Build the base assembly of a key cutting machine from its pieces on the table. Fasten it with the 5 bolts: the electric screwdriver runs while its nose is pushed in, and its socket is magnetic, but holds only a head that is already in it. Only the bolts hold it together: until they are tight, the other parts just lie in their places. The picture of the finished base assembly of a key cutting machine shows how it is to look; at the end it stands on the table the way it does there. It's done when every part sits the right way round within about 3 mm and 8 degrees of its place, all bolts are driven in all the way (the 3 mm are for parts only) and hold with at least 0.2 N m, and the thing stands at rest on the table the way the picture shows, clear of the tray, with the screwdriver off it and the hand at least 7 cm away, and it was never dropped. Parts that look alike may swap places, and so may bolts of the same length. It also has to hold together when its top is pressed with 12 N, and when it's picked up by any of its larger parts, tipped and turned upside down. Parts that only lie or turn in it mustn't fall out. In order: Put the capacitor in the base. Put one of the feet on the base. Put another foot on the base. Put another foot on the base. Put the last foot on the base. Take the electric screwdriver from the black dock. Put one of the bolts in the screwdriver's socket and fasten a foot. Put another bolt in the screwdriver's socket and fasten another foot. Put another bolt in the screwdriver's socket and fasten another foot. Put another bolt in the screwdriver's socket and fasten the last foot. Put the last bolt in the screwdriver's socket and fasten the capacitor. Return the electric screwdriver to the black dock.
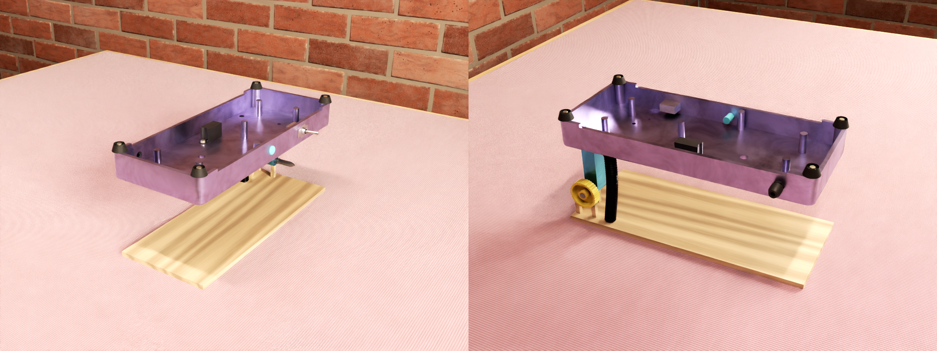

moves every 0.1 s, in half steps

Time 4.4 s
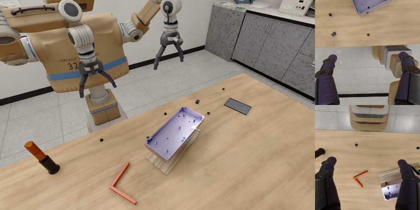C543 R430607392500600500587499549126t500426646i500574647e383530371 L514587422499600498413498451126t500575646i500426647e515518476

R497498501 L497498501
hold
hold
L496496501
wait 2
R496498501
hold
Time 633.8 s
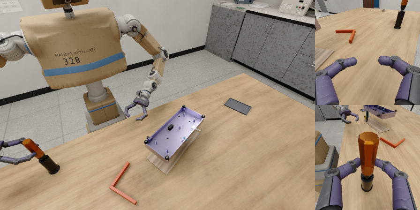C543 R376636337585542531533501406022t500481645i500519646e292579362 L464654394457530415411499545040t500529630i500472630e504618507

R499498502
hold
R501496503
Rt500528486
hold
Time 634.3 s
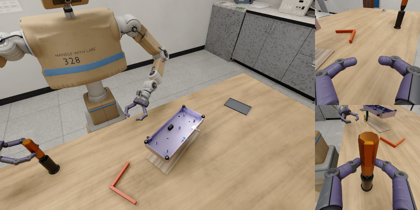C543 R376636337585543530533501406022t500481645i500519646e292579362 L464654394457530415411499545040t500529630i500472630e504618507

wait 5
R499498504
R499502504
R499504504
R501506503
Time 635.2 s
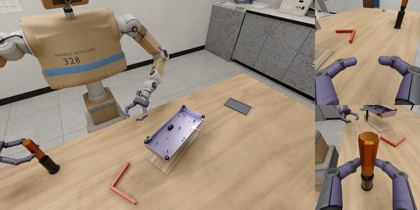C543 R376637337585543530533501406022t500481645i500519646e293580362 L464654394457530415411499545040t500529630i500472630e504618507

R501508503
R501508503
R499506502
R499506504
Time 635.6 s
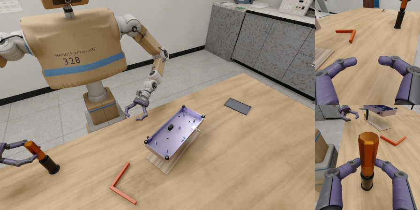C543 R376639337585543530533500406022t500481645i500519646e293581362 L464654394457530415411499545040t500529630i500472630e504618507

R501506504
R501496503
hold
hold
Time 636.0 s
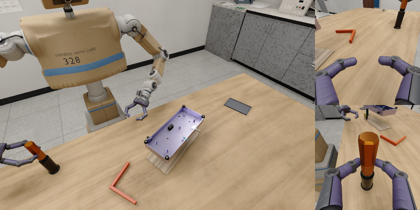C543 R376640337585543530533501406022t500481645i500519646e294581361 L464654394457530415411499545040t500529630i500472630e504618507

hold
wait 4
Rt500521491i500469486
R501496504t500507498i500489497
Rt500499500i500501500
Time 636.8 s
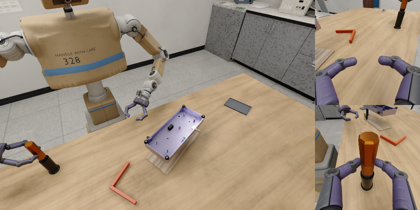C543 R376640337585543530533500406023t500480646i500520646e294581362 L464654394457530415411499545040t500529630i500472630e504618507

Rt500497500i500503500
Rt500496500i500503500
hold
hold
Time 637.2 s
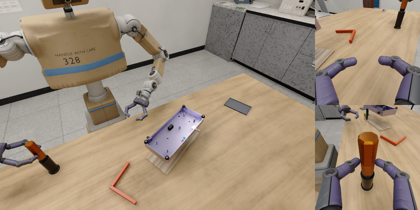C543 R376640337585543530533500406030t500476646i500523646e293581362 L464654394457530415411499545040t500529630i500472630e504618507

Rt500499500i500501500
Rt500494500i500506500
hold
hold
hold
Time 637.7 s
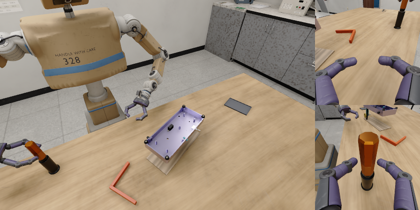C543 R376640337585543530533501406042t500470646i500529646e293581362 L464654394457530415411499545040t500529630i500472630e504618507

R499498502t500495500i500506500
R492498499
R482496496t500495500i500506500
R463496490t500494500i500506500
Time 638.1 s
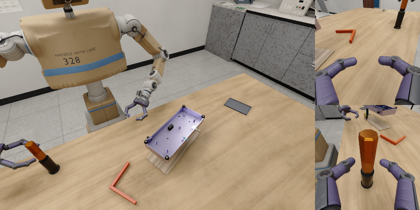C543 R374640336585542530533500406053t500465646i500534646e293581362 L464654394457530415411499545040t500529630i500472630e504618507

R449498483t500494500i500506500
R442496479t500493500i500507500
R449496483
R459496489t500496500i500504500
